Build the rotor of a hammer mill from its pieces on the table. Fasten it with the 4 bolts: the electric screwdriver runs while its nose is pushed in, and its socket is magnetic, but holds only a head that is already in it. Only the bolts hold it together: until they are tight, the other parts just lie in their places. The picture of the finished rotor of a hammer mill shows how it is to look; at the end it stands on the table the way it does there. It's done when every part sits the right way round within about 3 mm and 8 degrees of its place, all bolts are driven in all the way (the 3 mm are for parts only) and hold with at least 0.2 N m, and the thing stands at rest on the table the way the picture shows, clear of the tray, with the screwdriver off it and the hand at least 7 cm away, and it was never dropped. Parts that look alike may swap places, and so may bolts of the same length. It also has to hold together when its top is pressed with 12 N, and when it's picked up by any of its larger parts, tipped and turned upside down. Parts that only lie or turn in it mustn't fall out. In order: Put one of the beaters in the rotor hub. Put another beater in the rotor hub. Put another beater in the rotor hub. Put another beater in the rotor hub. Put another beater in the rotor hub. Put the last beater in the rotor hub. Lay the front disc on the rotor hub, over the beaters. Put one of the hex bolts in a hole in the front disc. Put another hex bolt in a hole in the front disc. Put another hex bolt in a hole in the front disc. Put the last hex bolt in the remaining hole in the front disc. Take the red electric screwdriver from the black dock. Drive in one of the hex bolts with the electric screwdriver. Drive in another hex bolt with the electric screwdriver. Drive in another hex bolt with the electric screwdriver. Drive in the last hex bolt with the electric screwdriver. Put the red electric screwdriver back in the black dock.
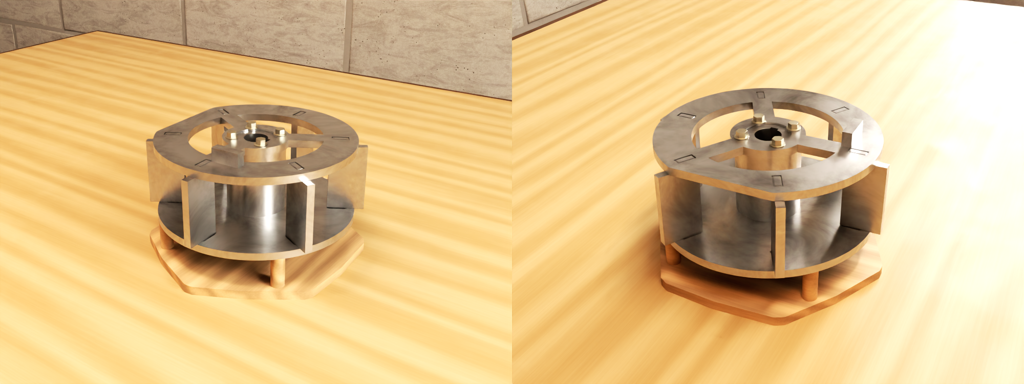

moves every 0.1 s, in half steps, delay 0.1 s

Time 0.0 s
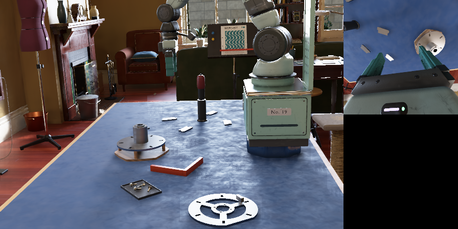C514 R498565676500600500488500401094e553452649

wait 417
R502500502500498500500
R510500510500492502500
R521498522501482506500
R542496540500474508500
R559496554500468510488
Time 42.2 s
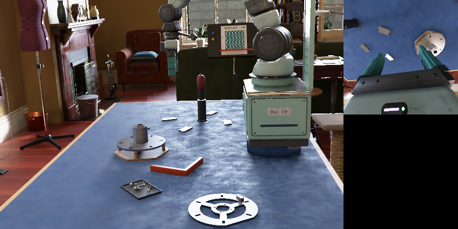C514 R501564679498600500496500400094e557451651

R571502562500466510500
R575506559500468510479
R577510559498468509500
R574514553498466509491
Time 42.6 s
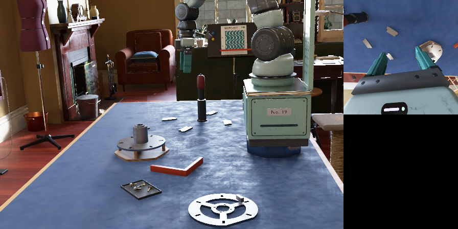C514 R515565691490600498519500402073e566449655

R571520552498466509500
R568528546496466509490
R567540542496462509500
R570556537496458509494
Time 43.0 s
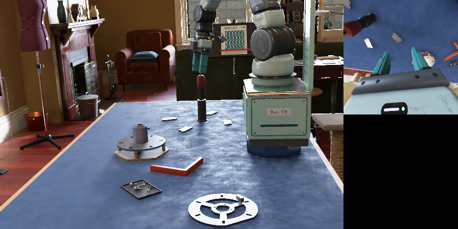C514 R530570702485598492542499409054e571451665

R564566531494456510500
R561572527494454510500
R556580530494452510500
R550586532492450508500
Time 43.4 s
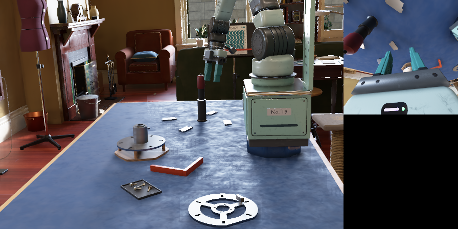C514 R543584709482597483569500427048e576460684

R544590533491448506500
R540590532491448506500
R536584531491448506500
R532580532489448505500
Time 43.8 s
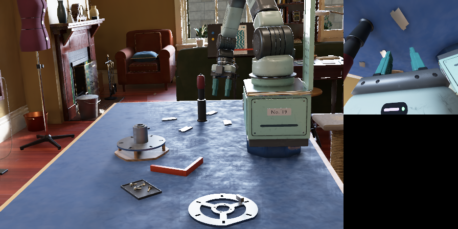C514 R552602716486594470590500457048e580477703

R525576529488450503500
R520570524490458502500
R514556515494468501500e506564538
R506538509496478501500e514546526
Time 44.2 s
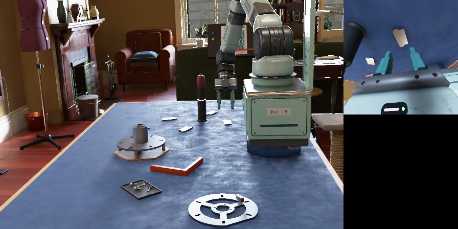C514 R557617721495591459599500489048e580493714

R503520503498488500500
R500506502
hold
hold
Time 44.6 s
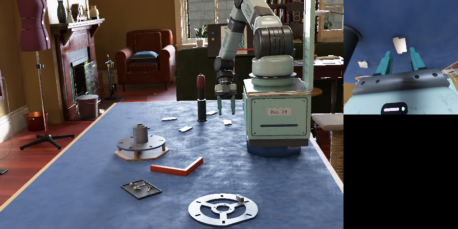C514 R557621722498590457600500497048e581496716

hold
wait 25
R500508500
R500518500
R500528500
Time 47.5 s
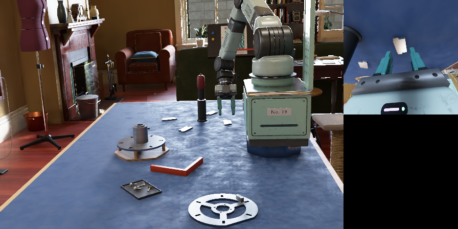C514 R557623722498590457600500496048e581497716

R500532500
R500530498
R500522500
R500514500
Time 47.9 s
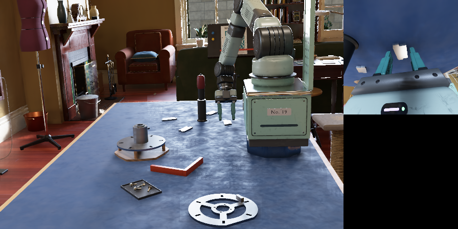C514 R557628722498590457600500496048e581502718

R500508500
hold
R500502500500500500460
R500502500500500500460
R500502500500500500460
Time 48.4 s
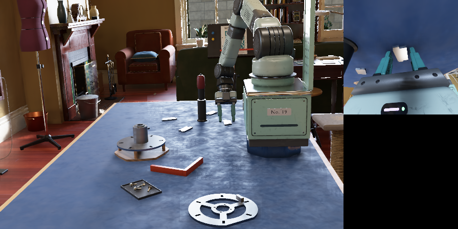C514 R557629722499590457600500496048e580503718

hold
R500502500500500500466
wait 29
R500500498
R500486498502502500500
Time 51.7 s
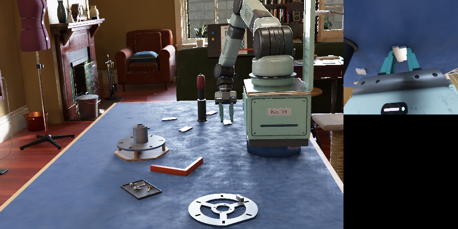C514 R557629722499591458600500496032e580503718

R497468495504506499500
R488444490510518500500
R478430483518532500500
R466426469522544497500
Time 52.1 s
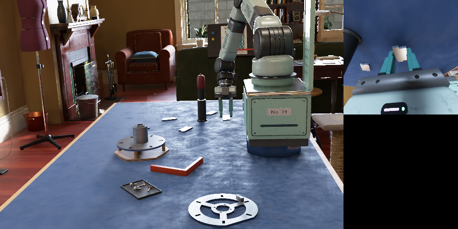C514 R555619720494594465599500484032e581491713

R457434456520550496500
R448442452519552494500
R440446450519554492500
R435452447516556490500
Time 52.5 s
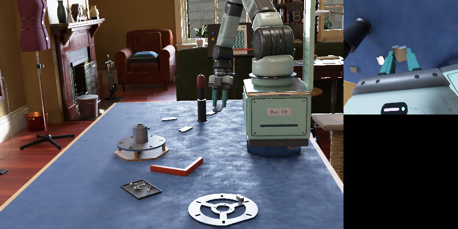C514 R545607710489598483586501449032e572473699

R433458448516558490500
R433462456517558486500
R435468467515554484500
R435474476513552483500
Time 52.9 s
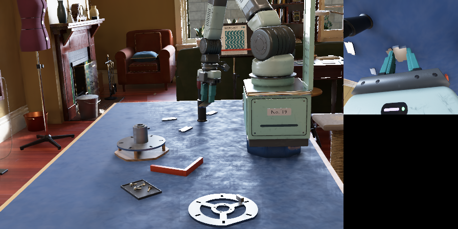C514 R531599701494600499560503420032e553464679

R434480478511550483500
R430486481510550481500
R428490481510552479500
R421494475507556476500
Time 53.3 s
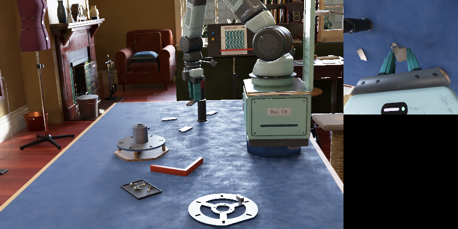C514 R517596697508599506527504404032e532466658

R417498469504558474500
R415502462502558473500
R414504454500558471500
R418504447498556472500
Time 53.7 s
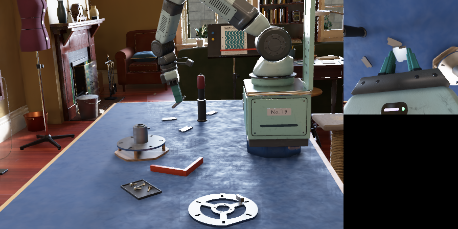C514 R500596689529596501487505401032e516480643

R418504438494558473500
R423506433490556474500
R426508428488554476500
R427508424486554476500
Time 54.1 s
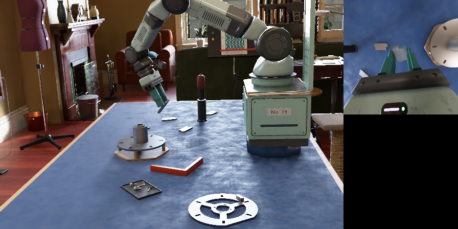C514 R484597675544588482451506413032e506495641

R427508424485554479500
R425510423481554480500
R424510419480552482500
R426510416478552484500
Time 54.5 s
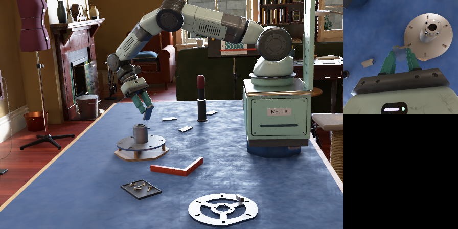C514 R469598659545578456423508436032e500510646

R425510412477554487500
R426514416477556489500
R422520419477558491500
R431526431478556495500
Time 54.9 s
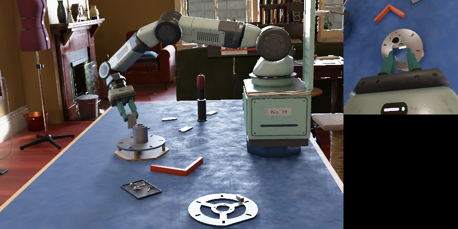C514 R454601641530565430406509468032e498521650

R448524452481550498500
R465520471485540499500e500504502
R478516486492528500500
R491512498
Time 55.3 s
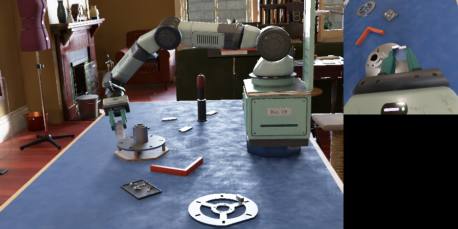C514 R446606633510557418401509494032e498524650

R498504500498506500500
R500500500500502500500
hold
hold
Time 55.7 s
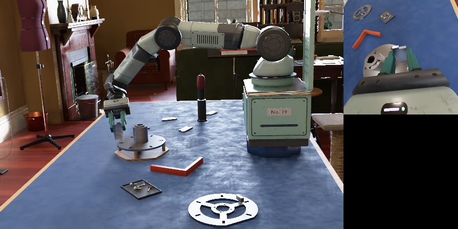C514 R446606633508557418400509497032e498523651

R500500502
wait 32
R500502500
R498506500
R498508500
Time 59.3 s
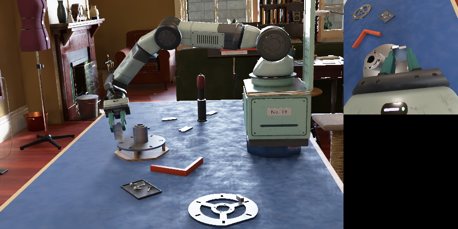C514 R446607633508557418400509497032e498524651

R498508500
R498506502500502500500
R498506502
R498504500
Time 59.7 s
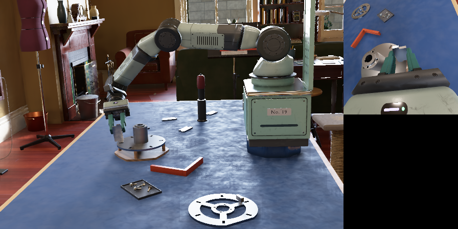C514 R446608634507557418400509497032e498525651

R497504497
R495502495498500500500
R495500495496500501500
R498500498493500504500
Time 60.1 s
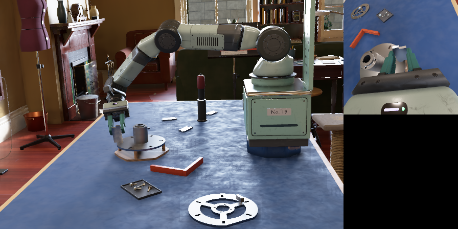C514 R445609633508556417400509497032e498527651

R498500502489502507500
R501502504484502510500
R502504508482502510500
R504504507484500510500
